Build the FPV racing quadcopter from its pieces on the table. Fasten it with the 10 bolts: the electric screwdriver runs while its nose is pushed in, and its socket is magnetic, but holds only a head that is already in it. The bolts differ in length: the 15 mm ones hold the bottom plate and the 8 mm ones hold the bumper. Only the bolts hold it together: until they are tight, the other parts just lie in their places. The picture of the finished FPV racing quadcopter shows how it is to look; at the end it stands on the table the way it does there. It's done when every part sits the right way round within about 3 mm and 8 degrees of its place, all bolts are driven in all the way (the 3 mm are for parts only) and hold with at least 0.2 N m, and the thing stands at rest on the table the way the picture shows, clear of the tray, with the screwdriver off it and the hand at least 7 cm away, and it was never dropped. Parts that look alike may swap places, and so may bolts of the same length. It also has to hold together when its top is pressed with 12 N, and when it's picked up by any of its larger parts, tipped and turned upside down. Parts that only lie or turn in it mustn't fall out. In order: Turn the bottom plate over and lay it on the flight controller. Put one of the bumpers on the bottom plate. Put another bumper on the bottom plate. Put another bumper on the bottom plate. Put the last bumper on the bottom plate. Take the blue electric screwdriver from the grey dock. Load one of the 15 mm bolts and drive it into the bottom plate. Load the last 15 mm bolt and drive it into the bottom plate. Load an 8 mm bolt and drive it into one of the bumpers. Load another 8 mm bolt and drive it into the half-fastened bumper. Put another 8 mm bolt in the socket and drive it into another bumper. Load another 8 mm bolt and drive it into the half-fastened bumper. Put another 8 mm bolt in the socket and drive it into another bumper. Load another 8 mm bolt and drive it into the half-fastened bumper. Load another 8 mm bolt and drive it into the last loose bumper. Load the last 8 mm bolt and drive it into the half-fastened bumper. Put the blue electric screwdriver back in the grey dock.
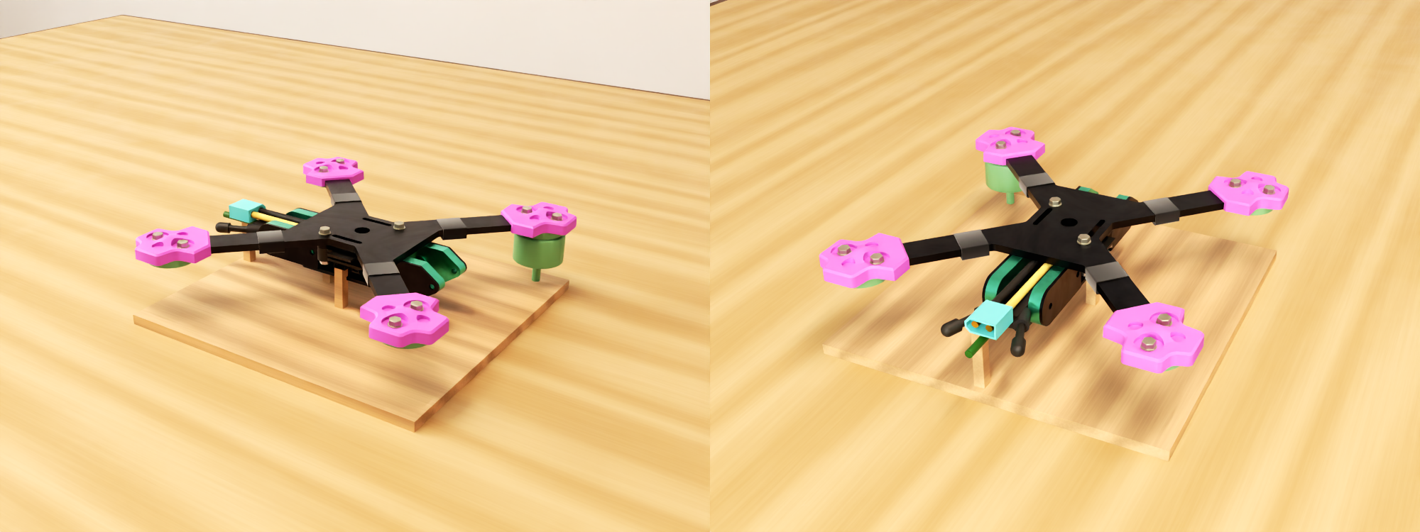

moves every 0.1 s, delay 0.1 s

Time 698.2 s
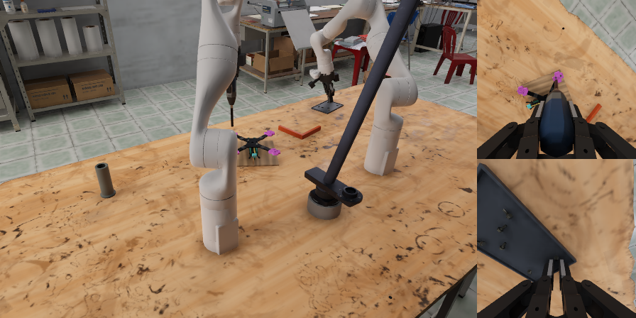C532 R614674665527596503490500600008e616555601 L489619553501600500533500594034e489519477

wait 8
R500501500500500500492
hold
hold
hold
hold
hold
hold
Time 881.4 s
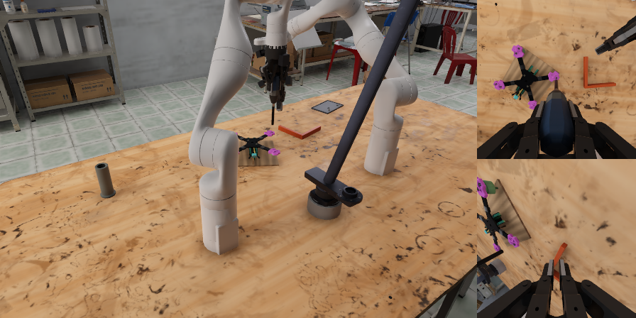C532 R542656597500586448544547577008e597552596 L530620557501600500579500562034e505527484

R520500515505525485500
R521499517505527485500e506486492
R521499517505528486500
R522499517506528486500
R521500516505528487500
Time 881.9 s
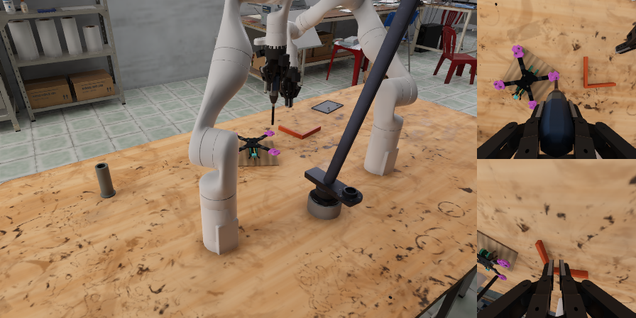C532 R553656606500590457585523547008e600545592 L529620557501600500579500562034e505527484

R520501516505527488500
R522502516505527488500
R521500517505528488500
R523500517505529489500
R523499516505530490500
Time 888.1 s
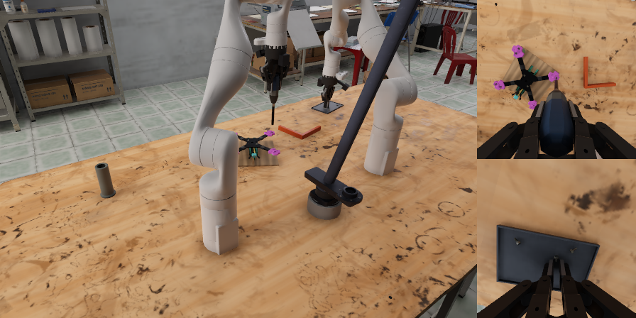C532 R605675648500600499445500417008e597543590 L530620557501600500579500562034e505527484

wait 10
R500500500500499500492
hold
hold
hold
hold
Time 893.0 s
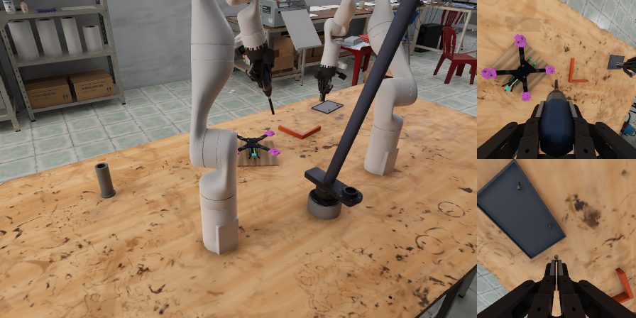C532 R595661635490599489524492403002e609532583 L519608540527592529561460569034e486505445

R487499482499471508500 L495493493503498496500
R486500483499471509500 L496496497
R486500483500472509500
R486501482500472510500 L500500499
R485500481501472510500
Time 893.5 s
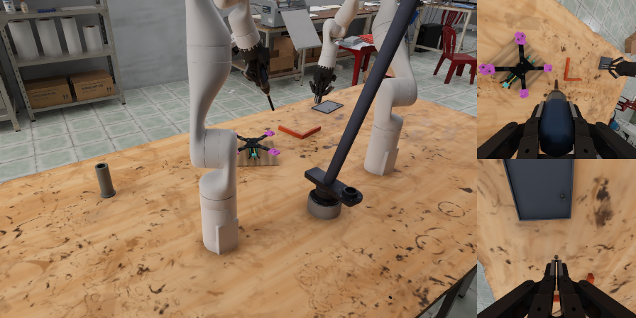C532 R587660625483597480572498430002e615531583 L517605537532588534556453569034e484504438

R486500482502471511500
R484500481502471512500
R485500480502471512500e518505504
R485500480503470513500
R486500481503471514500
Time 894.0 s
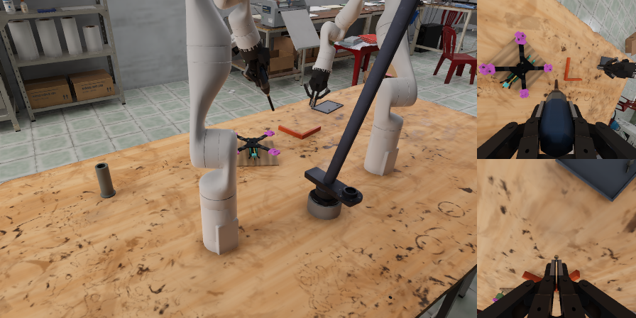C532 R579660615477593472596517477002e623532584 L517605537532588534556454569034e484504438

R485501480503471514500
R484500480504471514500
R484500480505472515500
R485499482505473516500
R485499480505472516500
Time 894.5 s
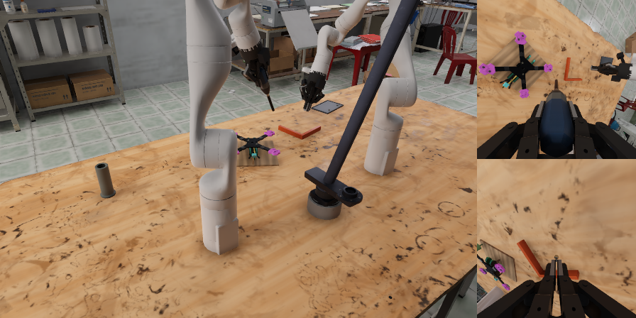C532 R571660604470589465586541531002e631536587 L517605537532589534556454569034e484504438

R485499481505473516500
R486500482505475516500
R486500482505476516500
R484499482507475517500
R483499483507475518500e516520511
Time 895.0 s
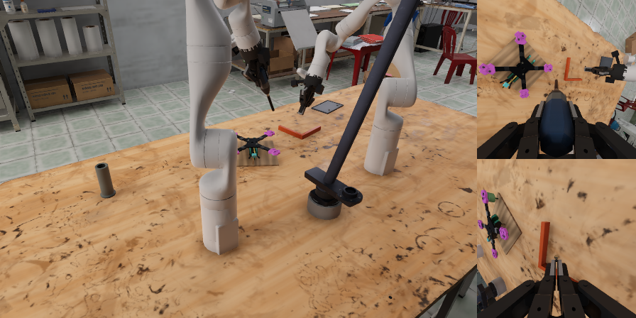C532 R564660594464583457546556569002e639542591 L517605537532589534556454569034e484504438

R484500483507475518500
R484499483507476519500
R484500483508476519500
R485501483509477519500
R485501481509477520500
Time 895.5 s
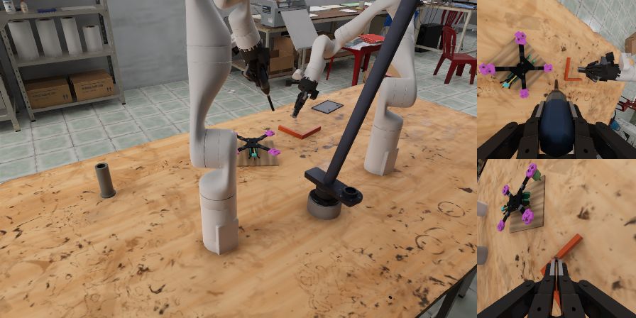C532 R555660585458576450490550586002e646553597 L517605537532589534556454569034e484504438

R486501482509478520500
R487502482508479519500
R488502482508481518500
R489502483508482518500
R491501485508484516500
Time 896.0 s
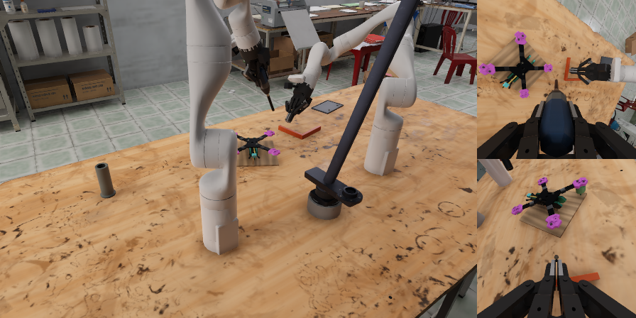C532 R548660575454569444442524578002e652568603 L517605537532589534556454569034e484504438

R493501486506487513500
R494501490505491510500
R497500495503494507500
R498499498502496504500
hold
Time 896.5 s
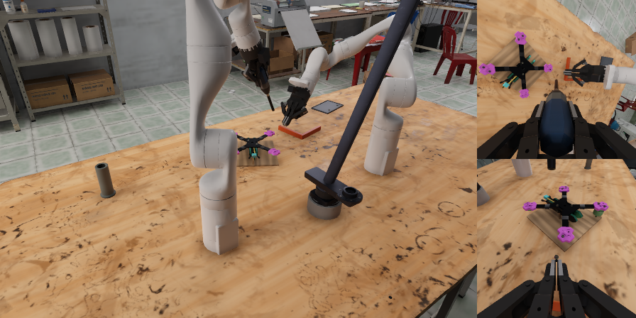C532 R544661569451564441424501564002e655578606 L517605537532589534556454569034e484504438

hold
hold
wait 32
L500500501
R500500500501499501500 L502502502501501500500
R500500500502499502500 L505504505501504502500
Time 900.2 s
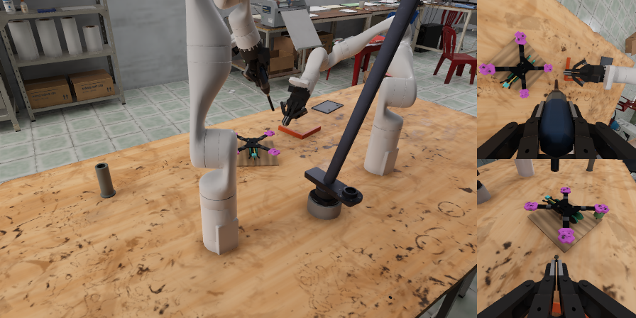C532 R544661569451564441423500563002e654578606 L517606537532589534556454569034e484504438

R499499500502498503500 L509507509502507504500
R499499501503498504500 L513509514503509505500
R499500502505497506500e507509500 L516514517504511506500
R499500502506496507500 L516516517504512507500
R498500502507495508500 L515518517503512506500
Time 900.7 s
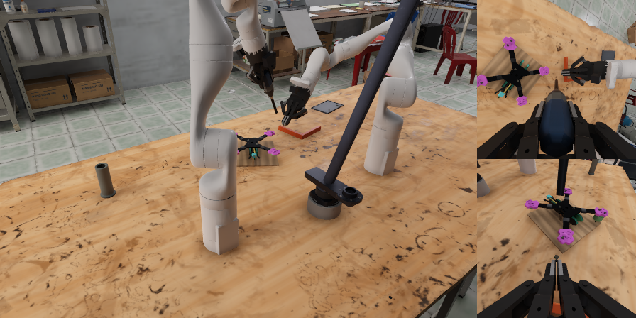C532 R544661569449564442420491560002e657580606 L522610543530590533568456559034e485505446

R498499501508495509500 L513516516503510505500
R498499501507495509500 L512516514503509505500
R499500502506496507500 L511513512503507504500
R499500502504496505500 L507510508
R499500501503497504500 L505507505
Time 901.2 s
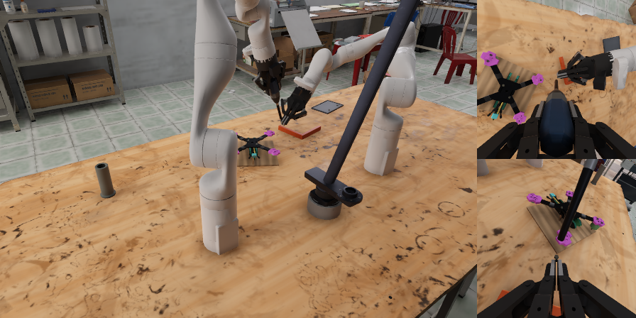C532 R543660570445563445418472550002e661585605 L529620551526591532582461543034e489510458

R500500501502499503500 L503504502
R500500500502499502500
L500500500
R500499500500500500500
L500499500500501500500
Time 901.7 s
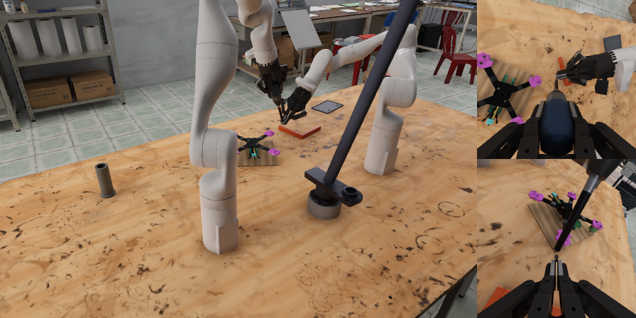C532 R543660570443562446418466546002e662587605 L530622552526591532582461542034e490511461

hold
hold
hold
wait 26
R500500499
R500499498
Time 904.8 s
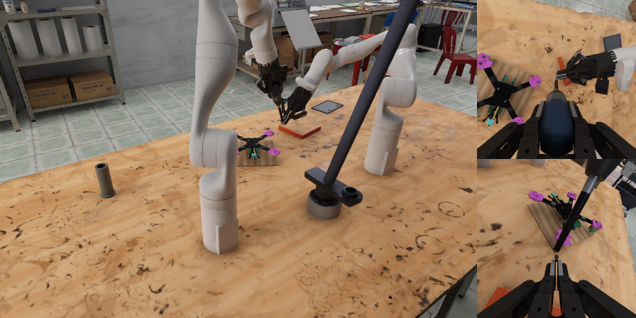C532 R543660570443562446418466547002e663587605 L530622552527591532582461542034e490511461

R500498496
R500497496
R500497496
R500496498
R499497499
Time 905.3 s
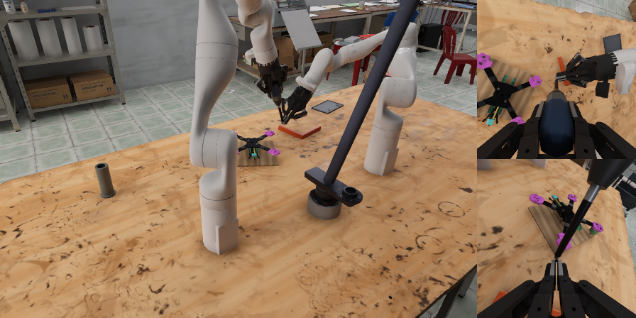C532 R543659568443562446418466547002e663586605 L531622552527591532582461542034e490511461

R499498500
R498499500
R499499500499501499500 L500499500
R499499500498502497500
R500499500496503495500
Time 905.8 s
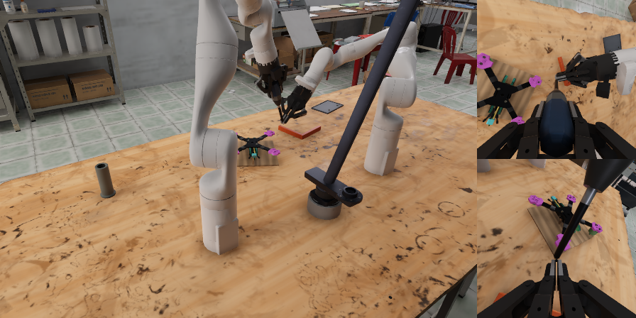C532 R542658568444562446418468548002e662585605 L530622552527591532582461542034e490511461

R500499500494504493500
R501500500493505492500
R501500499492505491500
R501499499492506491500
R500499499493505491500
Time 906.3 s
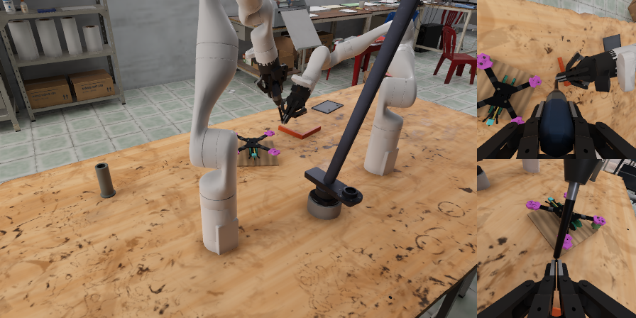C532 R543658568448563443419486557002e658580605 L530622552526591533582461542034e490511460

R500500499494505492500
R500500499495504494500
R501500499497502497500
hold
R501499499499501499500
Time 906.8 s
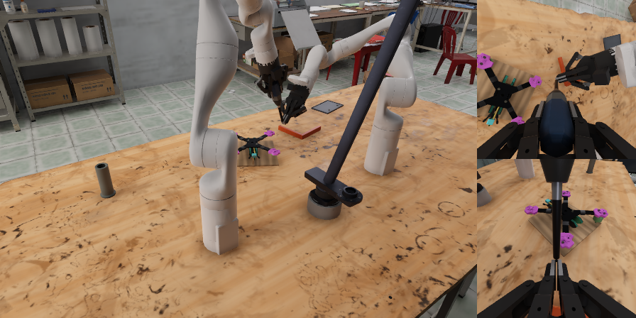C532 R543658568451564440422499563002e654577606 L531622552526591532582461542034e490511460

hold
R500500500500500500500
R500500500
hold
hold
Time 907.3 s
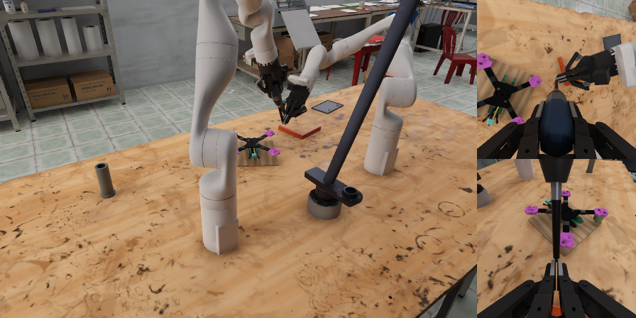C532 R543658567451564440423500563002e654576606 L531622552527591532582461542034e490511461

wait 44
R500500500500500500514
R500500500500500500503
L500499500
R501499501
R501498502 L499497500499500501500
R500496504501499500500 L498497501498500502500
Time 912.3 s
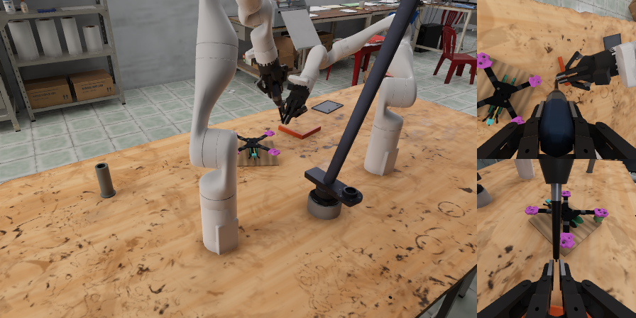C532 R543658567451564440423500563008e654576606 L531622552527591532582461542034e490511461

R497496503501497500500 L498497502495500504500
R493497502501495499500 L497497503493500506500
R487499501501493499500 L496496505491500508500
R481499499501490499500 L494498506489500509500
R475500497501487499500 L494500506488500510500
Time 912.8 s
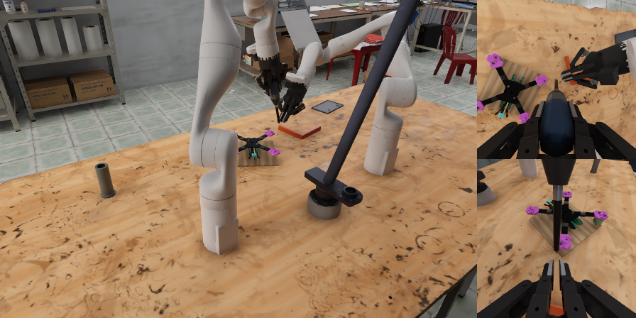C532 R541656569456565439419500558008e648576607 L529621553518596522585473545034e494513466

R468502495502484499500 L494502506489500510500
R463504494502483499500 L496503506490500509500
R461504493501482499500 L497505505492500507500
R462505493500483499500 L498506504494500505500
R462505492499483500500 L497506502497500503500
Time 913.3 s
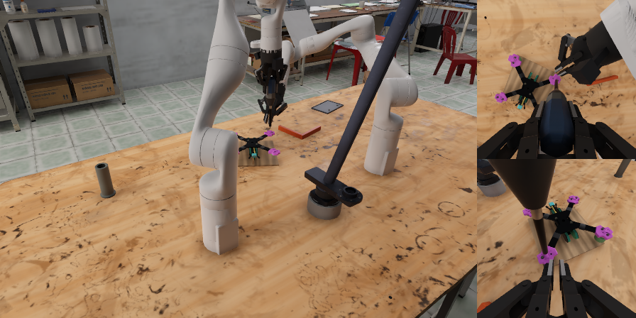C532 R524657566475567430406500533008e618581612 L526622556503600503588496548034e502523480

R464507492498483500500 L499505501
R468509491498484500500 L500503500
R474513490498487500500 L500502500
R480516491498491500500
R486518492499494500500 L500499500
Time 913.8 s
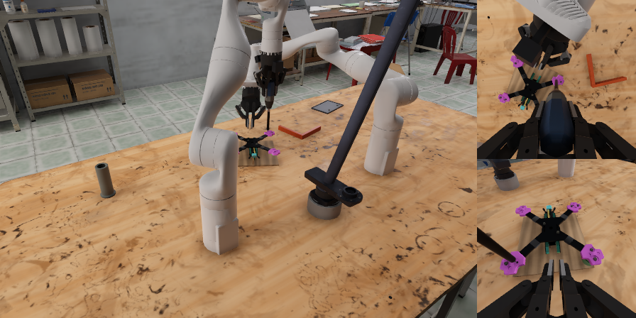C532 R506661562497565424400500504008e584592608 L525625557500600500588500548034e503526483

R492518492
R496516493500499500500
R499512495
R500508496
R500504498
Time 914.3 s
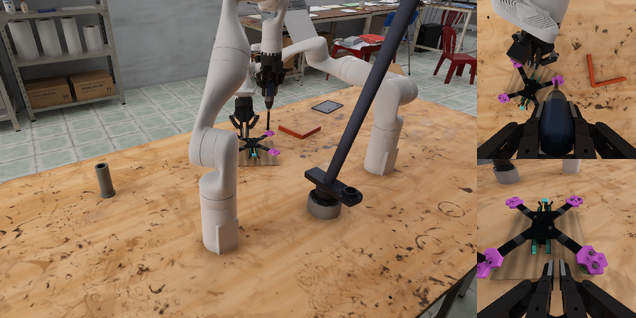C532 R502670558501564423400500499008e576599605 L525625557500600501588500548034e503526483

R500502499
hold
hold
hold
hold
hold
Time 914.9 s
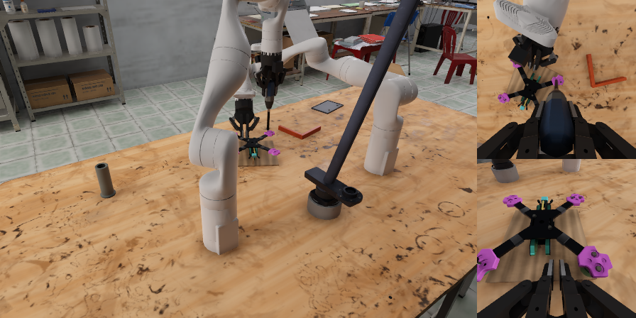C532 R502671557501564423400500499008e576599605 L525625557500600501588500548034e503526483

hold
hold
hold
hold
hold
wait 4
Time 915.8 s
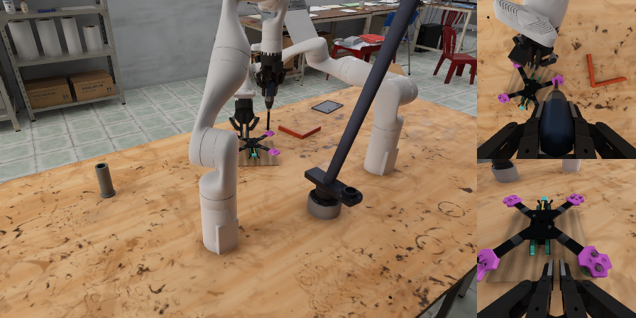C532 R502671557501564423400500499008e576599605 L525625557500600501588500548034e503526483

hold
hold
hold
hold
hold
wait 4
